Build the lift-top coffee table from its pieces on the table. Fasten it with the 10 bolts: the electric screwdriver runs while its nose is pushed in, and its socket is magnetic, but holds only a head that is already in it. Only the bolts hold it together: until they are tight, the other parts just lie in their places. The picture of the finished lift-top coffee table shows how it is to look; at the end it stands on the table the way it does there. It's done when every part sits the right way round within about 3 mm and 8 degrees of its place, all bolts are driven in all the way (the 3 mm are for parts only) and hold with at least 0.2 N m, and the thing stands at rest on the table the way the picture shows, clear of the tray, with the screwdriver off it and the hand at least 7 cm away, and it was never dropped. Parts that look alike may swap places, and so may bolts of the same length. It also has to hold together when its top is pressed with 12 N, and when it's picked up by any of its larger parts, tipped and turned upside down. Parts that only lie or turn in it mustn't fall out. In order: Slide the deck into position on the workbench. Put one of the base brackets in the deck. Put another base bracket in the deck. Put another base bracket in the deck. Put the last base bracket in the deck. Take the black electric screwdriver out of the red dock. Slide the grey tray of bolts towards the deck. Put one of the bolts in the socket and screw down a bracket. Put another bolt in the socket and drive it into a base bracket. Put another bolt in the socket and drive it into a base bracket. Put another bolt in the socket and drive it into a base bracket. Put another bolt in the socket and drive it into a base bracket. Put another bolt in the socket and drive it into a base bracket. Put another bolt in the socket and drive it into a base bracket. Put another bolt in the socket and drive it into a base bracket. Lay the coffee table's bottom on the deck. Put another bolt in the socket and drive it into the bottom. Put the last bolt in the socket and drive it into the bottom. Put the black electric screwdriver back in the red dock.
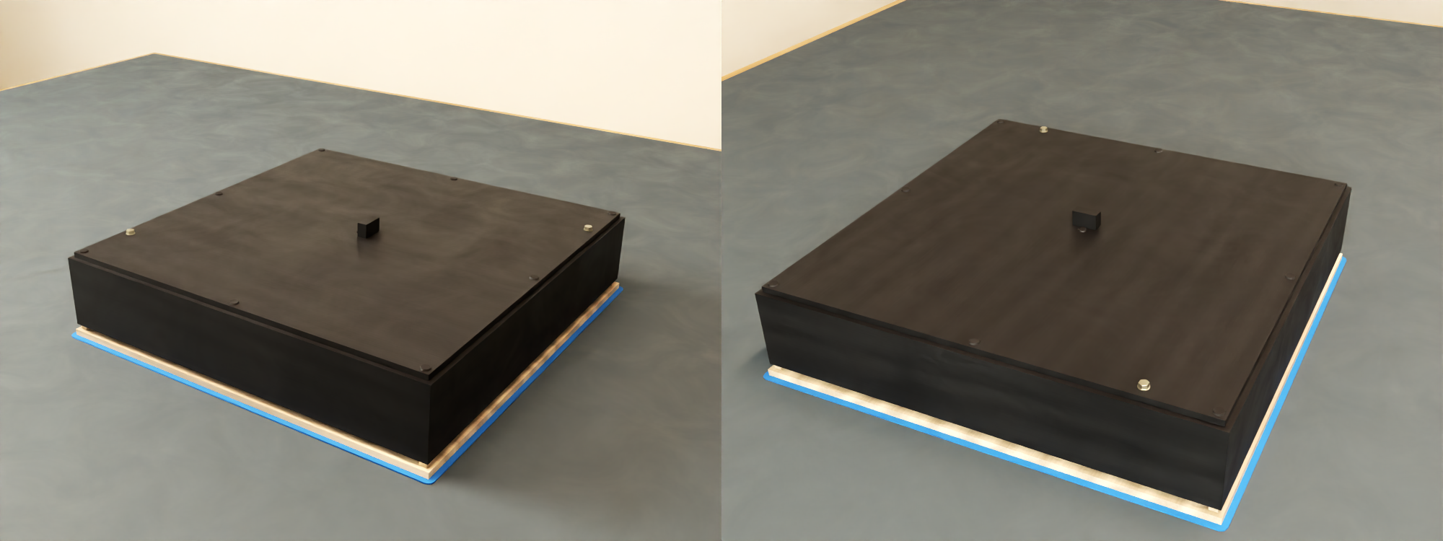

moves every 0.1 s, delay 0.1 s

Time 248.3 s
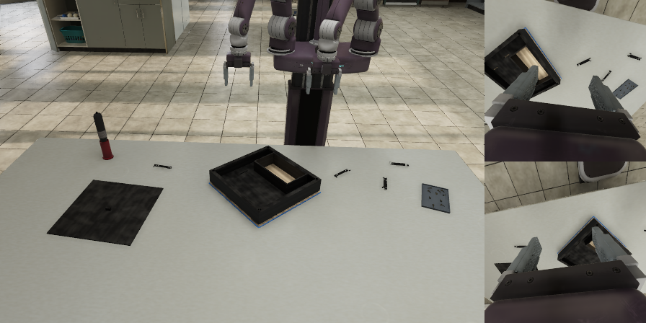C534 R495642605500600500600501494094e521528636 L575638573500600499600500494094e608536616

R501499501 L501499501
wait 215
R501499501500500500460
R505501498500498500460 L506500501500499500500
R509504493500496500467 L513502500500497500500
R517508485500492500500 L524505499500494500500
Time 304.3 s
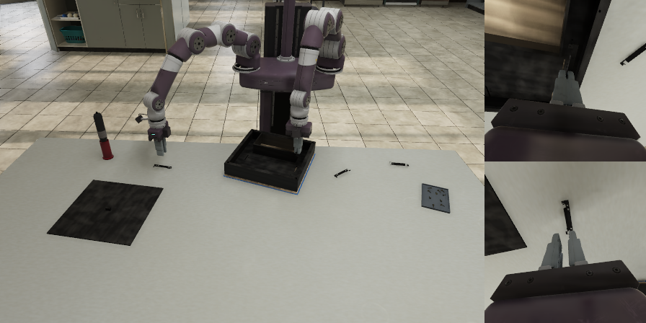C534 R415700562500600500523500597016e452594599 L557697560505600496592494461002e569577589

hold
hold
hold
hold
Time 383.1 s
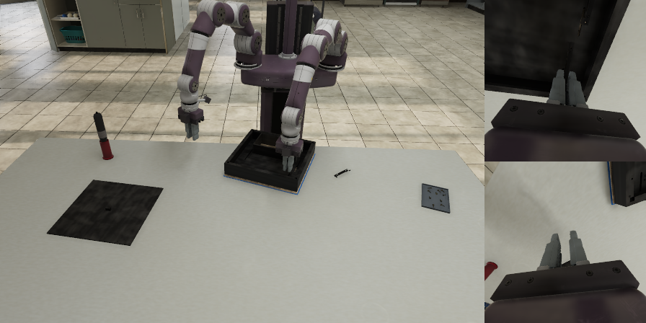C534 R448684566500600501583501445020e471570600 L544701538501600499592499461009e566592581

L524478502500488501500
L537488504500482501500
L548496505500475500503
L554500507500471500500
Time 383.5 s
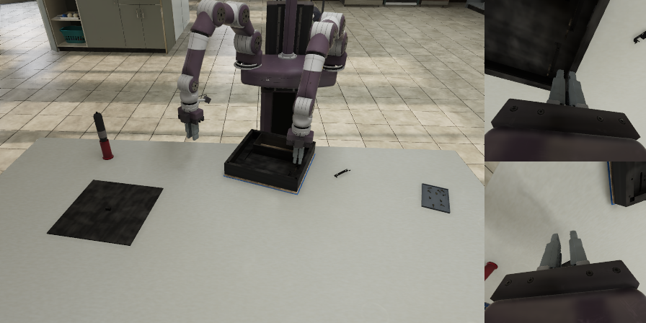C534 R448684566500600501583501445020e471570600 L558695539499600499599500485010e575584581

L555501507500470500500
L555501507501469499500
L556501507502469499500
L557502507502468499500
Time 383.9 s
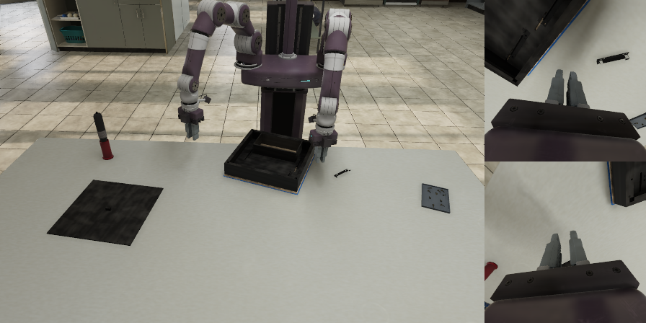C534 R448684567500600501583501445020e471570600 L578696541500600500597500523012e584581580

L557503507502468499500
L554503506501469499500
L552502506501469499500
L553502506501469499500
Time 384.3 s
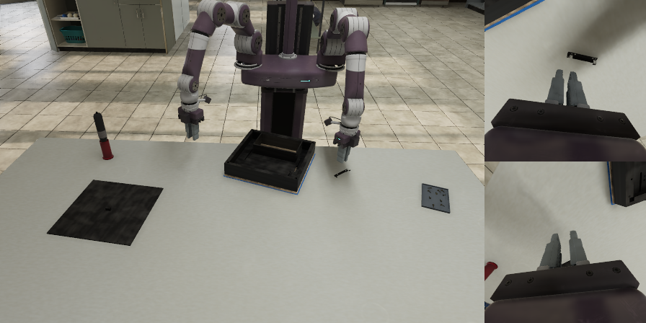C534 R448684566500600501583501445020e471570600 L600697543499600502577500564012e599580579

L555501506500468498500
L556501506500467498500
L555502507500467499500
L556503506499468499500
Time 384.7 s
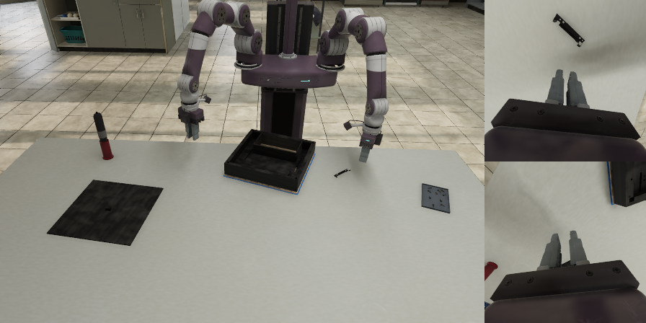C534 R448684566500600501583501445020e471570600 L622698545499600502541499591012e613581580

L557503506499468498500
L557502505499468498500
L557502506499468498500
L554502505499470498500
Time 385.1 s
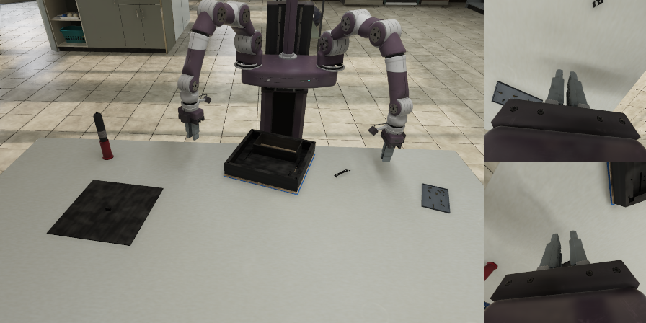C534 R448684566500600501583501445020e471570600 L648699548500600500490500600012e631585584

L551502505499472499500
L550501505499473499500
L547501505500475499500
L536501504500481499500
